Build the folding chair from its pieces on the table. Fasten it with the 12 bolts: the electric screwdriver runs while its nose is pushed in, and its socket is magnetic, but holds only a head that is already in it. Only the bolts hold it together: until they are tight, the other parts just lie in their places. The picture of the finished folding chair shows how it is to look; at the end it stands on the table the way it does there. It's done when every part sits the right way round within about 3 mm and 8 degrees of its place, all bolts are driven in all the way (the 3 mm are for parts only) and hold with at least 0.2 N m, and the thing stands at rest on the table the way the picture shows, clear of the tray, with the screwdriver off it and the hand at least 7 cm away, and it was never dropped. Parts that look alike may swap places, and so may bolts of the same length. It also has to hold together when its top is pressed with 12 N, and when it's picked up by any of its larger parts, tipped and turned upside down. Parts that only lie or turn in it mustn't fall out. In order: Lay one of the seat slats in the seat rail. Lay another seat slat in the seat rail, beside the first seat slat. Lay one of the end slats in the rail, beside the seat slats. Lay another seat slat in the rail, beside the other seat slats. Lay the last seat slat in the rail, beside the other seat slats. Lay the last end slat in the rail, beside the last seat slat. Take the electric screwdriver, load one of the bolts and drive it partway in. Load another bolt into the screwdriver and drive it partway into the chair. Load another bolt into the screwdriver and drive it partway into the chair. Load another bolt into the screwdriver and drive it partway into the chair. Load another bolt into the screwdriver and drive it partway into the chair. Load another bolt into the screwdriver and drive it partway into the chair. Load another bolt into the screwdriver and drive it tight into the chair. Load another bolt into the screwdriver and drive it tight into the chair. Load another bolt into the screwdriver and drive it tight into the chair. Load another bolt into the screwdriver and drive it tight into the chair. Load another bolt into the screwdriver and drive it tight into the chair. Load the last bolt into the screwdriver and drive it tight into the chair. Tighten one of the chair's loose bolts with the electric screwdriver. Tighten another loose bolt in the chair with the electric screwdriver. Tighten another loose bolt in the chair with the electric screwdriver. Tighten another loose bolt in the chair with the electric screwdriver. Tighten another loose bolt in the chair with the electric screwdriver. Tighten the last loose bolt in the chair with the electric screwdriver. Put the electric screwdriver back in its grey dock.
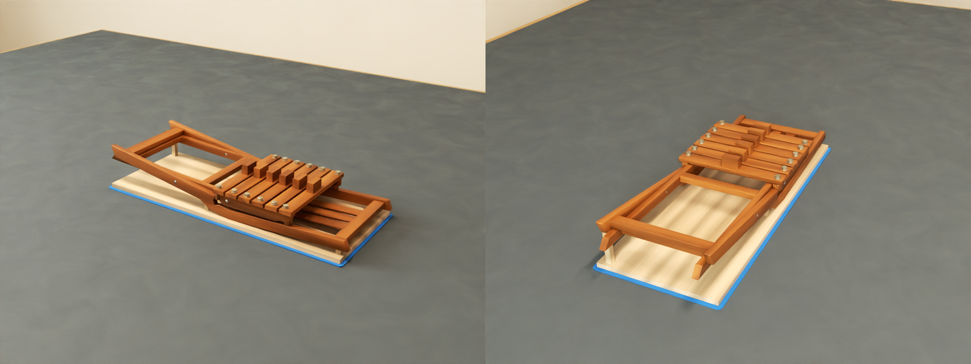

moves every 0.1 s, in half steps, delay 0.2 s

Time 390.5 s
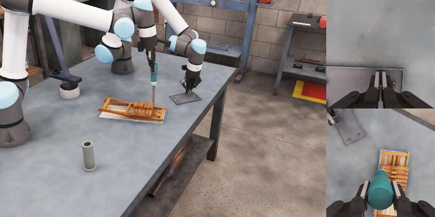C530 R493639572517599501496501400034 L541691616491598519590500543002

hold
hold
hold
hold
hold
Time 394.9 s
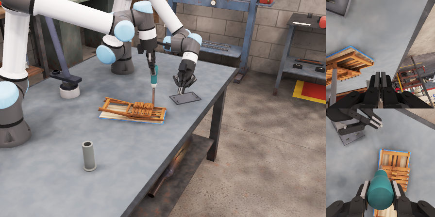C530 R493641572517599500496501400034 L527670574475569432583479448002

hold
hold
hold
R500510500
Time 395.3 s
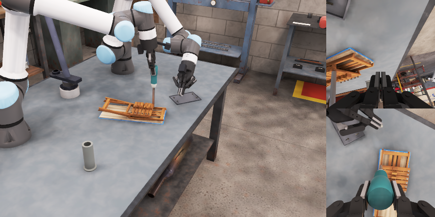C530 R493641572517599501496501400034 L527671574476569432583479449002

hold
hold
hold
R498508501
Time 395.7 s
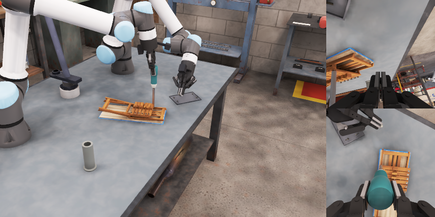C530 R493642572517599501496501400034 L527671574476569432583479449002

hold
hold
R500508500
hold
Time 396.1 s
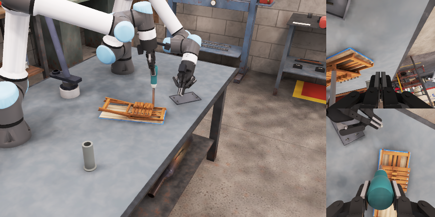C530 R493642572517599500496501400034 L527671574476569432583479449002

hold
hold
hold
R499508498
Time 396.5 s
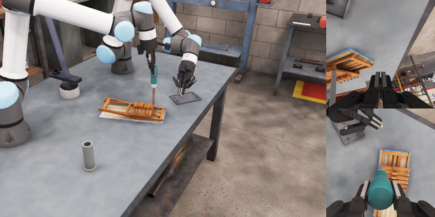C530 R493642572517599501496501400034 L527671574476569432583479449002

hold
hold
R498502501
R495498497501500497500
R484500491505500490500
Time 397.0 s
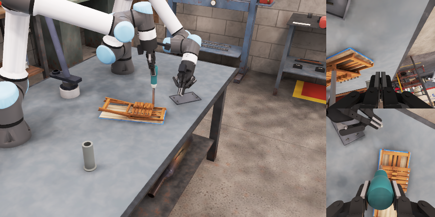C530 R493642572517599501496502400034 L527671574476569432583479449002

R473504482511500484500
R462506475517500475500
R456510470520500472500
R454514471518500473500 L499500498
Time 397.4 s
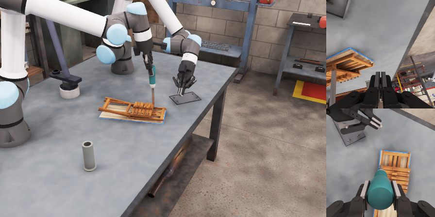C530 R490641570525597505497506400034 L527671574476569432583479449002

R458520474519500475500
R463522477516500480500 L500500500
R472516484513500487500
R484504491507500496500
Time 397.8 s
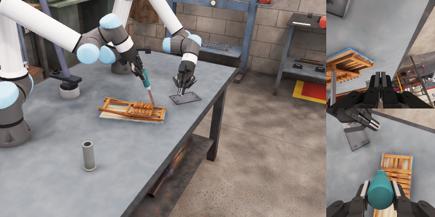C530 R480644563548586520500522403034 L527671574476569432583479449002

R496490495
R503476495
R506468494
R504480494
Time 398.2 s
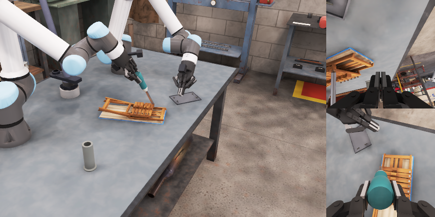C530 R476645561553581524502528404034 L527671574476569432583479449002

R501492497
R500498500
hold
hold
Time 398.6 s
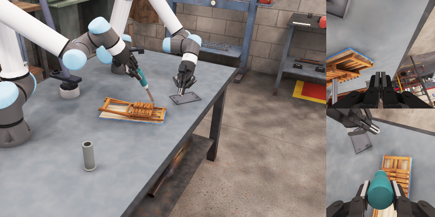C530 R477641560553581525502528404034 L527671574476569432583479449002

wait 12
R499496498
R497490497
R496478495499498498500
R503464491499496498500
R516450486499494496500
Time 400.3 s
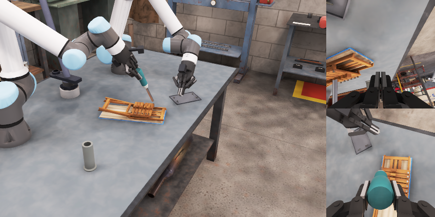C530 R477640559553581525502528404034 L527671574476569432583479449002

R538442487496490495500
R557442487496488493500
R570444489495486491500
R573452492495486491500
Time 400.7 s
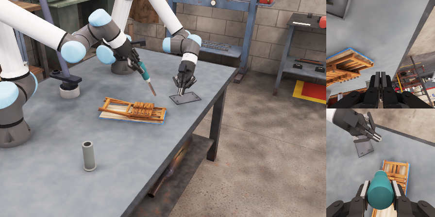C530 R481630557554580526507526404034 L527671574476569432583479449002

R571470497495488491500
R565488504497490491500
R549510509498494494500
R532520508499496496500
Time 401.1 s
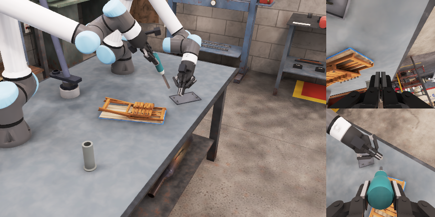C530 R496621555555579528518522404034 L527671574476569432583479449002

R517520507
R508514506501500497500
hold
hold
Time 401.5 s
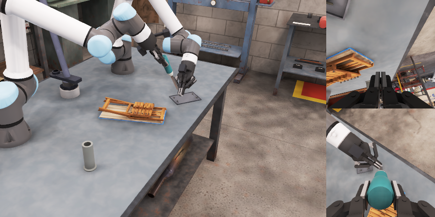C530 R505624557556578529523520405034 L527671574476569432583479449002

hold
hold
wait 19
L499496498
L497482497
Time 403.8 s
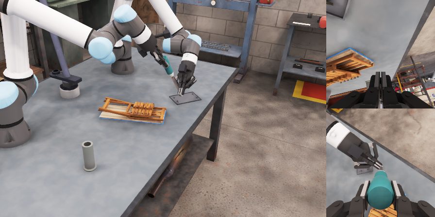C530 R505625557556577529522520405034 L527671574476569432583479449002

L494464494
L494466494
L497482497
L500496500500500500500
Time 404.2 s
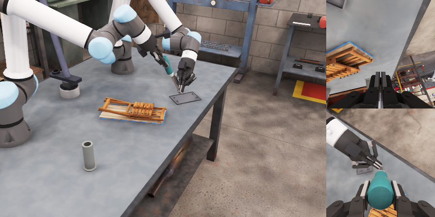C530 R505625557556577529522520405034 L526666573476569432583479449002

L500498500
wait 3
R500500500503506501500
R500500500508514504500
R500500500508516506500
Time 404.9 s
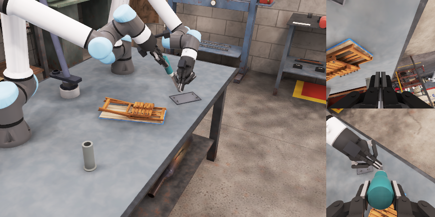C530 R505625557556577530522520405034 L526665573476570432583479449002

R503498501508516504500
R502500499503506501500
R502500499497496499500
R500500500497494497500
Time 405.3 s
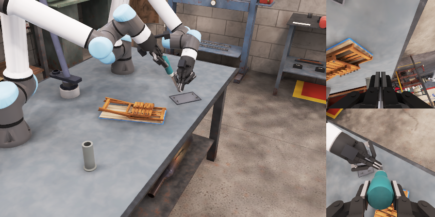C530 R505625557557578527511526404034 L526664573476570432583479449002

hold
hold
hold
hold
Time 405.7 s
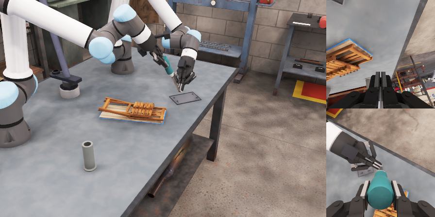C530 R505625557557578528514524404034 L526665573476570432583479449002

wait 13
L500500500500500500514
L500500500500500500503
R499498498 L501500502
R497492497 L503494508
R492482496 L506484517499502498500
R486468496499500503500 L510474530501508489500
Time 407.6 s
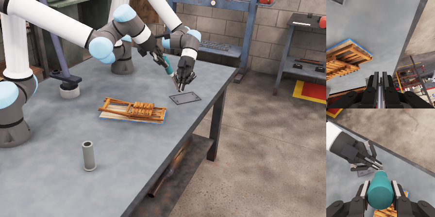C530 R505625557557577528514524404034 L526665573476570432583479449008

R479460501497502509500 L511470540501516478500
R469462515491506518500 L511476539504530463500
R461474530485508524500 L507488534507544451500
R459496541482508529500 L503500527509552446500
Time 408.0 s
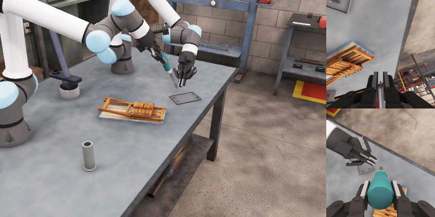C530 R502619557554580526512524404034 L528660579478571434578472444008

R459518547483508531500 L499510523509554446500
R463534548484508528500 L499516522510556448500
R469542546484508527500 L498520520513558449500
R479552539485508524500 L497522516515560451500
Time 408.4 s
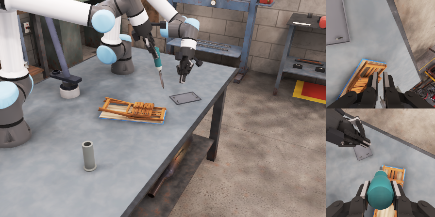C530 R493618565538592513503513401034 L528659585485582444538452421008

R490554527489506518500 L496524514516560454500
R496552514 L496530514518562458500
R499542504499500503500 L494534513520562460500
R500528500 L496536512521564461500
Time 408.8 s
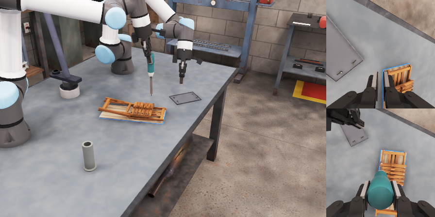C530 R489629573521598501496501400034 L528664589495590458480457412008

R498516501 L495540510522564465500
R498506501 L494548508524560471500
L496554508521552476500
L497556505516536484500
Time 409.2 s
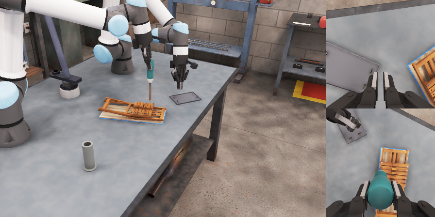C530 R488636573520598500496501400034 L527672592504596472431482429008

L497552503508520491500
L498540501
L499524498
L501510497
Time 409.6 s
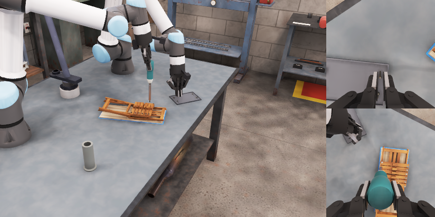C530 R488636573520598500496501400034 L526684593510598481413499451008

L500502500500500500500
L500500500
hold
hold
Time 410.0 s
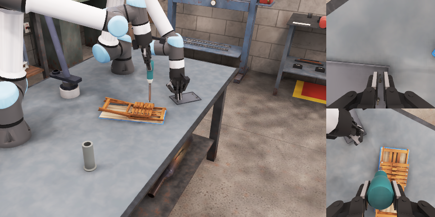C530 R488636573520598500496501400034 L526687593510598482412500452008

hold
hold
hold
hold
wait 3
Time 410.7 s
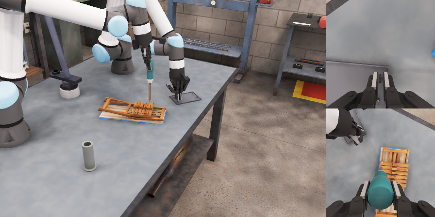C530 R488636573520598500496501400034 L526687593510598482412500452008

hold
hold
hold
hold
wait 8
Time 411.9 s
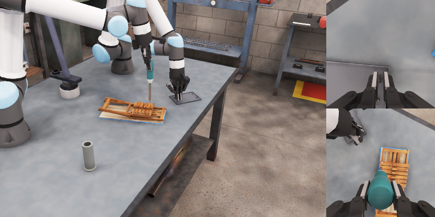C530 R488636573520598500496501400034 L526687593510598482412500452008

hold
hold
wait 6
L501504502
L503508501
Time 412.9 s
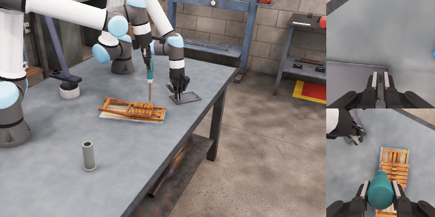C530 R488636573520598500496501400034 L526687593510598482412500452008

L502512499
L502514499
L500512500
L502508499
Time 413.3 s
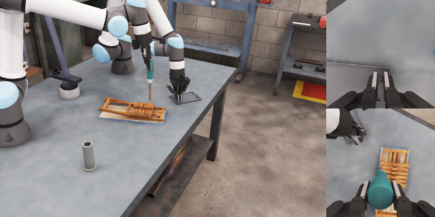C530 R488636573520598500496501400034 L526688593510598481412500452008

L503504501
L503504501
L501504502
L501506502
